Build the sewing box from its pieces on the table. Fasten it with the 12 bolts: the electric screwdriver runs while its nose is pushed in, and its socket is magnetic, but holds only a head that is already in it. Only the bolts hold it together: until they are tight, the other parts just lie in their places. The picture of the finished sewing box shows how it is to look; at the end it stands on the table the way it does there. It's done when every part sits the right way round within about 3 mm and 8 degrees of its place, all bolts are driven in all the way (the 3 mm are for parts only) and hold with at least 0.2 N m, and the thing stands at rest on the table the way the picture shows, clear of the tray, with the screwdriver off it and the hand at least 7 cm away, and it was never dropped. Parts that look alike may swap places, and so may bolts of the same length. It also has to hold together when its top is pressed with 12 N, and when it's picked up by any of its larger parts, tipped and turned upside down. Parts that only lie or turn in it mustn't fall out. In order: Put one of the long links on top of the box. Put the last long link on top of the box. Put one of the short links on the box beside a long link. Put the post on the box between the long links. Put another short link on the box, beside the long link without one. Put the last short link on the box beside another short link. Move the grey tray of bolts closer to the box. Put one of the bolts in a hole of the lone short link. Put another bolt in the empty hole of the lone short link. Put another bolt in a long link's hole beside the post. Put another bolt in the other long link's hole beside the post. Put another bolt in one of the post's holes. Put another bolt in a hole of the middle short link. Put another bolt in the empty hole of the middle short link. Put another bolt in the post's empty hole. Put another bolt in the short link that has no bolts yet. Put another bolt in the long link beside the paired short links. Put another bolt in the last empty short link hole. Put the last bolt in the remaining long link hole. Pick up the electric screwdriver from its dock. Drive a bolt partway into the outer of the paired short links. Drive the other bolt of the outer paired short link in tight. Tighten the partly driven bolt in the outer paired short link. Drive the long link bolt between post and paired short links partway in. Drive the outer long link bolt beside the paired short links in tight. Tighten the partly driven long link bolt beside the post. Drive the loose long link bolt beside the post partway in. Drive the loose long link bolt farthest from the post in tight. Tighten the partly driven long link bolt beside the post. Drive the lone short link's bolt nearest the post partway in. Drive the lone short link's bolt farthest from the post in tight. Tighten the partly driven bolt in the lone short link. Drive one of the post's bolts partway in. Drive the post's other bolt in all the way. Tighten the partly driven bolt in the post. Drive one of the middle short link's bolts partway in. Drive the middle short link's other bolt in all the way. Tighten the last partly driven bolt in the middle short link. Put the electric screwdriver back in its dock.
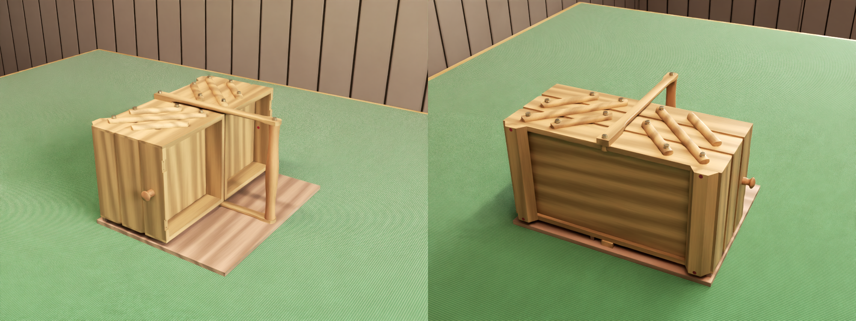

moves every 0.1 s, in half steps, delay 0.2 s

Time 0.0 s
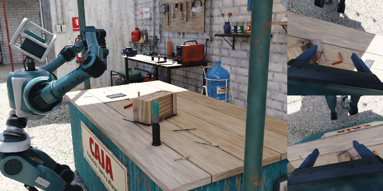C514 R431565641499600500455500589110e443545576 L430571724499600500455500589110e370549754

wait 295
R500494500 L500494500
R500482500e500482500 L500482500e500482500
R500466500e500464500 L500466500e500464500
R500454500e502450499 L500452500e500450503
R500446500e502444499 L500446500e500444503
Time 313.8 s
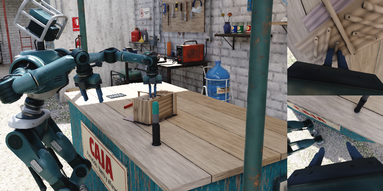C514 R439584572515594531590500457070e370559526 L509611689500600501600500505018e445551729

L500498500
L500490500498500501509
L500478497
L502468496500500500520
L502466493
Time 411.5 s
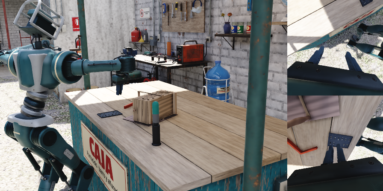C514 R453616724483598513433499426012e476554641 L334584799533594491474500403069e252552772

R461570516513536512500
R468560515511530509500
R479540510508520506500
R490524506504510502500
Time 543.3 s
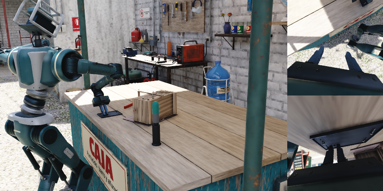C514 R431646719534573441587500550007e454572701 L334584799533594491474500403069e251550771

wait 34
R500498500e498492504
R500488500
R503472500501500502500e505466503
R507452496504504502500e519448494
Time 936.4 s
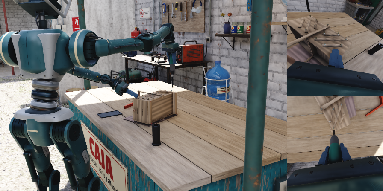C514 R544565716513599510443499582032e500527647 L486609687587546482479500402000e367561704

hold
hold
hold
hold
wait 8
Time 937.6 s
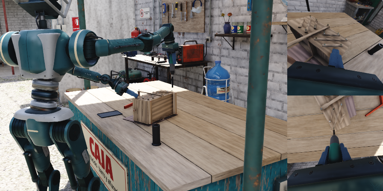C514 R544565716513599510443499582032e500527647 L486609687587546482479500402000e367561704

hold
hold
hold
hold
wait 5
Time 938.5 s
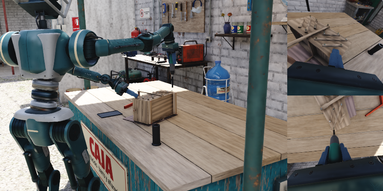C514 R544565716513599510443499582032e500527647 L486609687587546482479500402000e367561704

hold
hold
hold
hold
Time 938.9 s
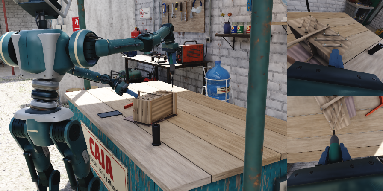C514 R544565716513599510443499582032e500527647 L486609687587546482479500402000e367561704

hold
hold
hold
hold
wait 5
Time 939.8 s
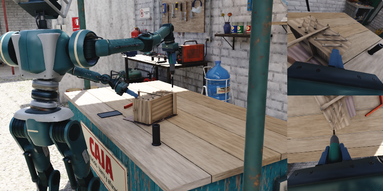C514 R544565716513599510443499582032e500527647 L486609687587546482479500402000e367561704

hold
hold
hold
hold
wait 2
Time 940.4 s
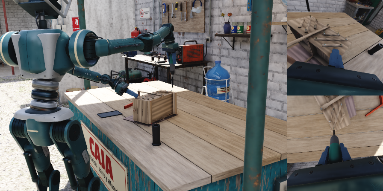C514 R544565716513599510443499582032e500527647 L486609687587546482479500402000e367561704

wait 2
R502500499500500503500
R507508496499500508500
R513514497499500511500
R513516499499500511500
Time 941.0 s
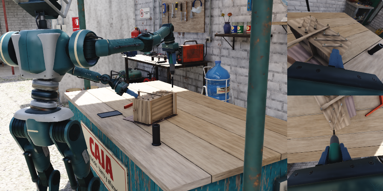C514 R544565716512599510443499582032e499526648 L486609687587546482479500402000e367561704

R510512499499500508500
R504506499
R502502499
R499502498
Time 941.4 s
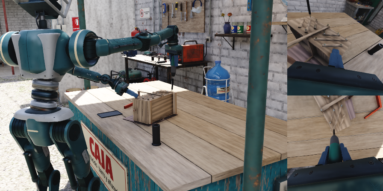C514 R547569716504599509443495582032e496525653 L486609687587546482479500402000e367561704

R500502500
R499502498
R497500500
R494500500
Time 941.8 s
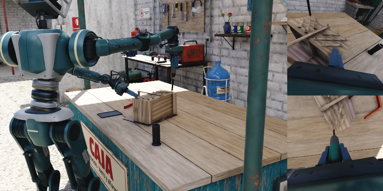C514 R547569715504599509443495582032e496526652 L486609687587546482479500402000e367561704

hold
R494500500
R494498500
R493498501500500500500
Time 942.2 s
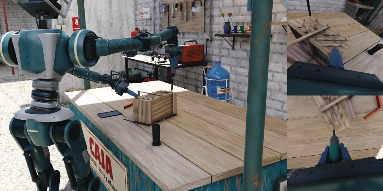C514 R546569715505599509443495582032e497527651 L486609687587546482479500402000e367561704

R492500499502500499500
R490500498500500497500
R490500498500500497500
R492500499500500497500
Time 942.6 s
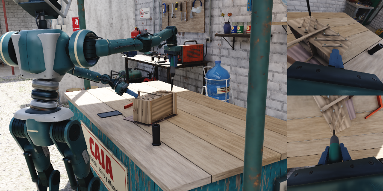C514 R545569715507599509443496582032e499528648 L486609687587546482479500402000e367561704

R492500499500500497500
R494500500500500497500
R494500500500500497500
R496500501500500497500
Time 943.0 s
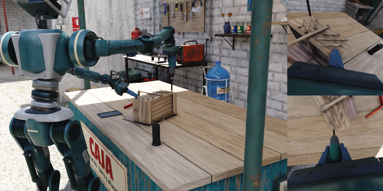C514 R543569715511599510443499582032e501529645 L486609687587546482479500402000e367561704

hold
hold
hold
hold
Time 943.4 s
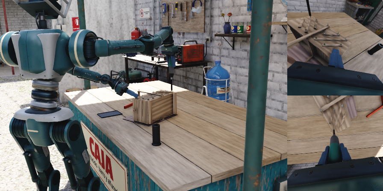C514 R543569715513599510443500582032e501529644 L486609687587546482479500402000e367561704

hold
hold
hold
hold
hold
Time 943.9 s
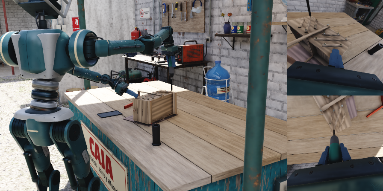C514 R543569715513599510443500582032e501529644 L486609687587546482479500402000e367561704

hold
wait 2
R500500500500508500500
R497500500500522500500
R497498500500532500500
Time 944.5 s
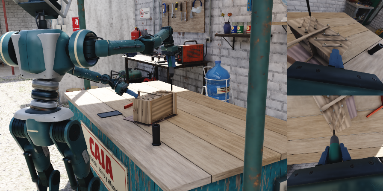C514 R543569715513599510444499583032e501529644 L486609687587546482479500402000e367561704

R497498500500538500500
R499498498501540502500
R499498498501540502500
R500498500501540502500
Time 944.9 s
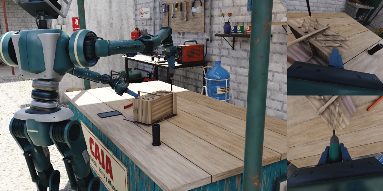C514 R542569715516599506465500594032e500529646 L486609687587546482479500402000e367561704

R500498500501540502500
R500498500501528502500
hold
R498498501500494500500
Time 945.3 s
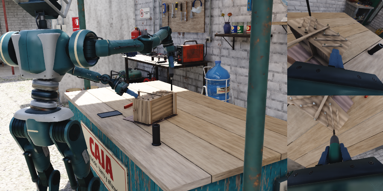C514 R542569714517599502492500600032e499528649 L486609687587546482479500402000e367561704

R498498501500474500500
R498498501501464502500
R498498501500460503500
R498500501500460503500
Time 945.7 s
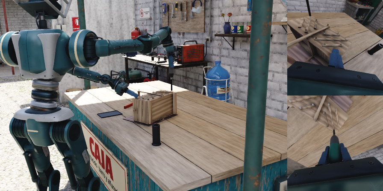C514 R542569714517599503483500599032e500529647 L486609687587546482479500402000e367561704

R498500501501460502500
R498500501501462502500
R501498502501464502500
R501498502500474500500
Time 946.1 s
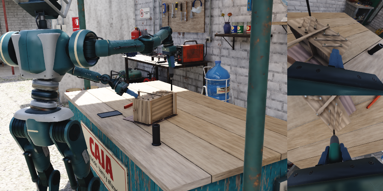C514 R542569715514599508456499590032e501529645 L486609687587546482479500402000e367561704

hold
hold
hold
hold
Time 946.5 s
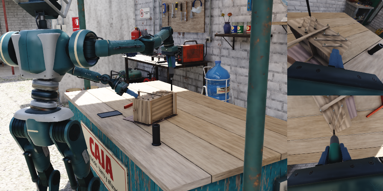C514 R543569715513599510443499582032e501529644 L486609687587546482479500402000e367561704

hold
hold
hold
hold
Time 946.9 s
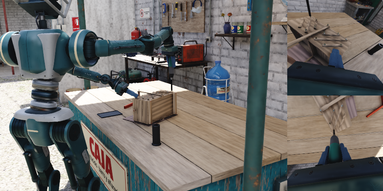C514 R543569715513599510443499582032e501529644 L486609687587546482479500402000e367561704

hold
hold
hold
hold
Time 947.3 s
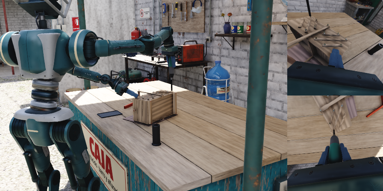C514 R543569715513599510443499582032e501529644 L486609687587546482479500402000e367561704

R497498500
R497500500
R500500497
R503500497
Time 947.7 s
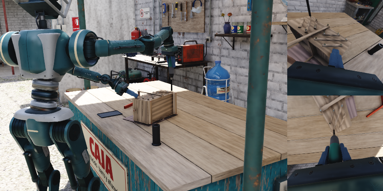C514 R542569715513599510443500582032e501529644 L486609687587546482479500402000e367561704

R504500499
R504500502
R503500503
R501500504
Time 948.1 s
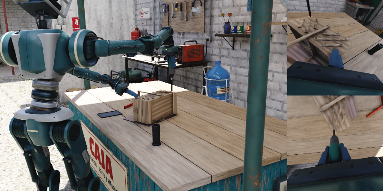C514 R543570715512599510443499582032e501529644 L486609687587546482479500402000e367561704

R498500504
R497500505
R495500504
R496500501
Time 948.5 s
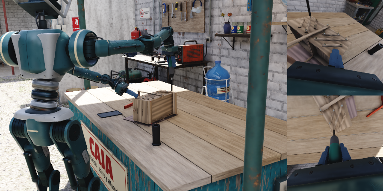C514 R543569716513599509443500583032e501529645 L486609687587546482479500402000e367561704

R496500498
R499500496
hold
R502500499
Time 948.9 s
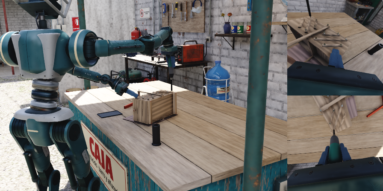C514 R542569715514599509443500582032e501529644 L486609687587546482479500402000e367561704

hold
R501498502
hold
hold
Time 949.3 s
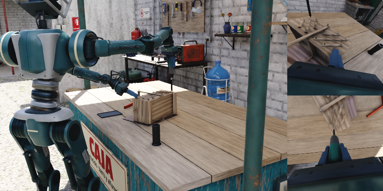C514 R543569715513599510443500582032e501529644 L486609687587546482479500402000e367561704

hold
hold
hold
hold
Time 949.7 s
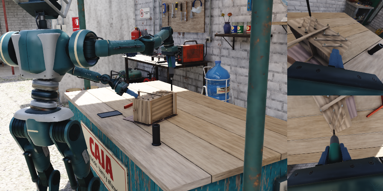C514 R543569715513599510443499582032e501529644 L486609687587546482479500402000e367561704

hold
hold
hold
hold
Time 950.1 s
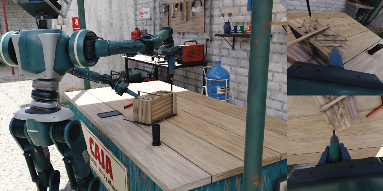C514 R543569715513599510443499582032e501529644 L486609687587546482479500402000e367561704

hold
hold
hold
hold
hold
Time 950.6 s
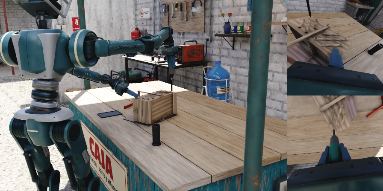C514 R543569715513599510443499582032e501529644 L486609687587546482479500402000e367561704

hold
hold
R498500501
R498500504
hold
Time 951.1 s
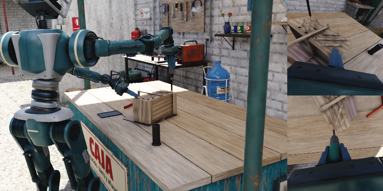C514 R543569715513599510443499582032e501529644 L486609687587546482479500402000e367561704

R503502503
R504502499
hold
R502502496
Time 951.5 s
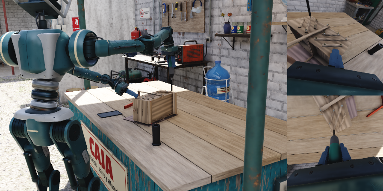C514 R543569716513599509443500582032e501529645 L486609687587546482479500402000e367561704

R499502496
R497502497
R496502498
R496502501
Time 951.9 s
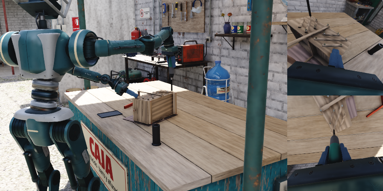C514 R543569715513599510443499582032e502530643 L486609687587546482479500402000e367561704

R495502504
R498502504
R500500506
R503502503
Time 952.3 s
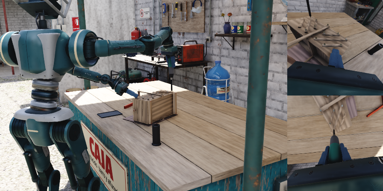C514 R542569715514599510443500582032e501530643 L486609687587546482479500402000e367561704

R504502502
R503502500
hold
R500502500
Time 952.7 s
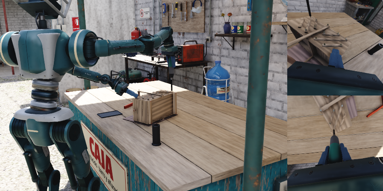C514 R543569715513599509443500582032e501529644 L486609687587546482479500402000e367561704

hold
hold
hold
hold
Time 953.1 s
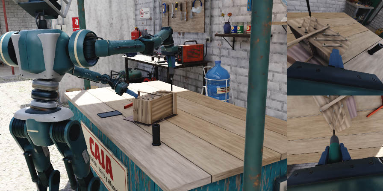C514 R543569715513599510443500582032e501529644 L486609687587546482479500402000e367561704

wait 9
R500504500
R500508500
R500510500
R501512502
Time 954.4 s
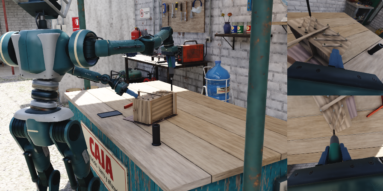C514 R543570715513599510443500582032e501530644 L486609687587546482479500402000e367561704

R501512502
R501512502
hold
hold
